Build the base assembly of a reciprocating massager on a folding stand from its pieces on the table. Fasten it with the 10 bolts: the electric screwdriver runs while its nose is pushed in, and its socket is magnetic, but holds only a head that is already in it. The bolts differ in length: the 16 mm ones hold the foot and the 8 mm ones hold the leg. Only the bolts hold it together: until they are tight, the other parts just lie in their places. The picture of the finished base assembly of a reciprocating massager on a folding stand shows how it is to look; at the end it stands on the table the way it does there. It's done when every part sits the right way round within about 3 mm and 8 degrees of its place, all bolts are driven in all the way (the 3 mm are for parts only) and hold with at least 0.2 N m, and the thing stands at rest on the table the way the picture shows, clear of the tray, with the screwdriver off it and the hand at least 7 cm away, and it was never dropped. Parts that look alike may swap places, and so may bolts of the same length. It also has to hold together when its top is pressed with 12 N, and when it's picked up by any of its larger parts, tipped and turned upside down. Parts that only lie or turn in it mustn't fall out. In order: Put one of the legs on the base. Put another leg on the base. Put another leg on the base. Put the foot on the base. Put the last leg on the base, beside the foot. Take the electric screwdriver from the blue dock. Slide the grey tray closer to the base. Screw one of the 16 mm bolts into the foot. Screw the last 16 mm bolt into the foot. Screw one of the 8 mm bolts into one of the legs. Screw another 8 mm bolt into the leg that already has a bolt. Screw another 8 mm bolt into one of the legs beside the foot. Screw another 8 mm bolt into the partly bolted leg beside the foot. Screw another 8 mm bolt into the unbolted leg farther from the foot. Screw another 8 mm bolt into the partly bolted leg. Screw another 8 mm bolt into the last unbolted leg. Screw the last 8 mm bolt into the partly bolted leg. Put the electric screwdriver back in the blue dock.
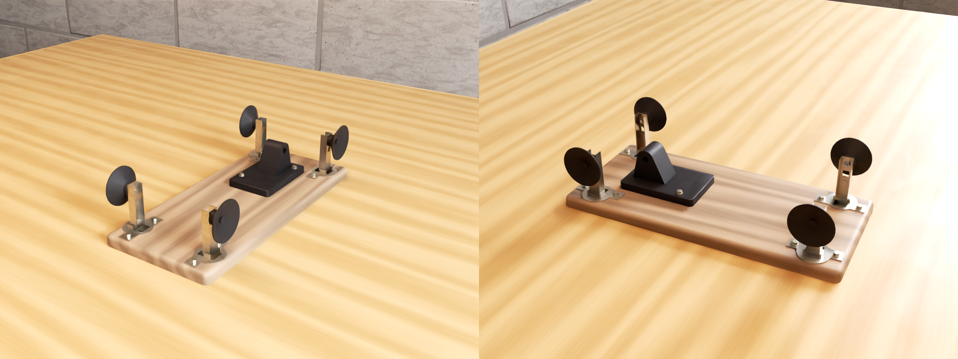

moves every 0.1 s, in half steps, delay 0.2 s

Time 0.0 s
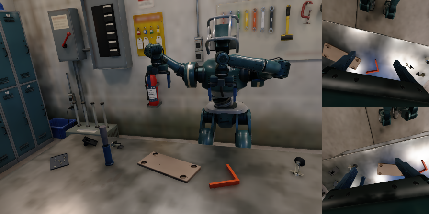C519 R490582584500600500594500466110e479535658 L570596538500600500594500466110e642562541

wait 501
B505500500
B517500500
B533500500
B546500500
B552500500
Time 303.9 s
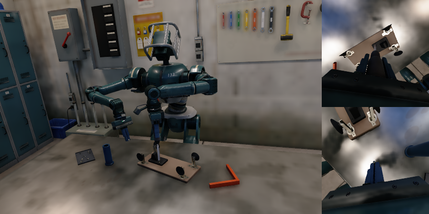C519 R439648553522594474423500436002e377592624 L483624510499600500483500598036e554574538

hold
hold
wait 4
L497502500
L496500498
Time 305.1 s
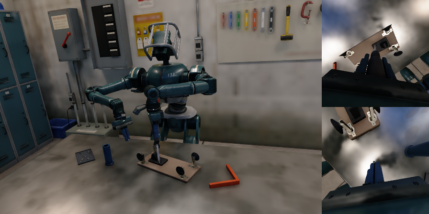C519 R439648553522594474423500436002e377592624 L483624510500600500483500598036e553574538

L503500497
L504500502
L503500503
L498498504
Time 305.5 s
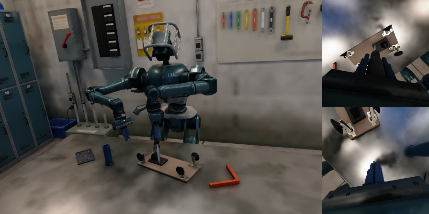C519 R439648553522594474423500436002e377592624 L483624510499600500483500598036e553574538

L497496503
L496496501
L494496500
L496498498
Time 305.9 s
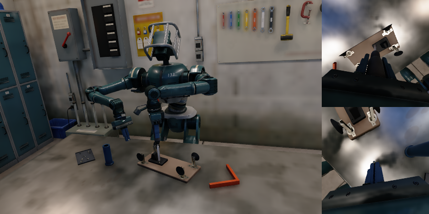C519 R439648553522594474423500436002e377592624 L483624510499600500483500598036e554574538

L502500499
L503502497
hold
hold
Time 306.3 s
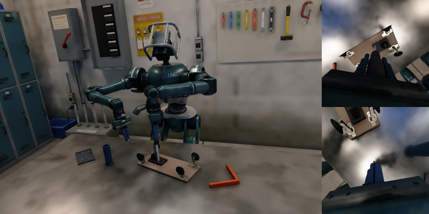C519 R438648553522594474423500436002e377592624 L482624510499600500483500598036e553574538

hold
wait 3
L502500499
L503502497
L502502499
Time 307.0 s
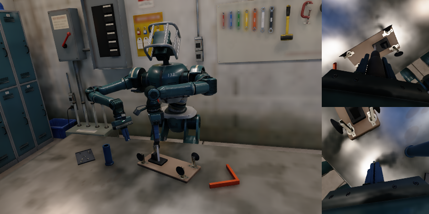C519 R439648553522594474423500436002e377592624 L483624510499600500483500598036e553574538

L501502502
L500502503
L498504501
hold
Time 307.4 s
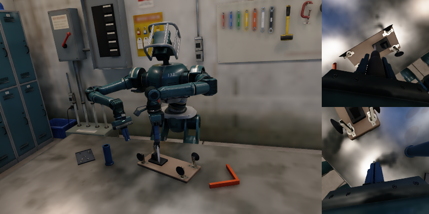C519 R439648553522594474423500436002e377592624 L483625510499600500483500598036e553575538

L500502500
hold
hold
hold
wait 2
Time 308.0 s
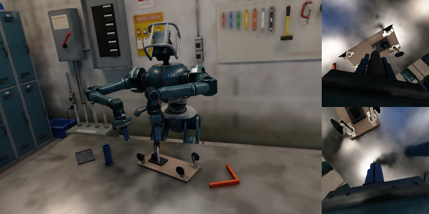C519 R439648553522594474423500436002e377592624 L483626510499600500483500598036e553575538

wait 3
L502500499
hold
L502500499
L502500499
hold
L498500501
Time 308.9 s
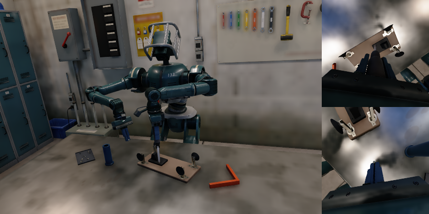C519 R439648553522594474423500436002e377592624 L483626509499600500483500598036e554575538

hold
hold
hold
hold
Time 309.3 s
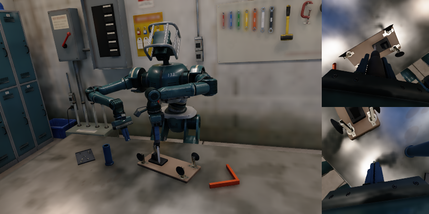C519 R439648553522594474423500436002e377592624 L483626509499600500483500598036e553575538

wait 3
L498500501
L498504501
L500508500
L501510502
L501512502
hold
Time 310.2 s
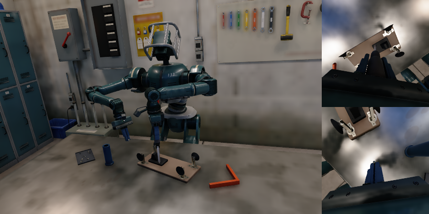C519 R439648553522594474423500436002e377592624 L483626510499600499483501598036e553575538

L501510502
hold
hold
hold
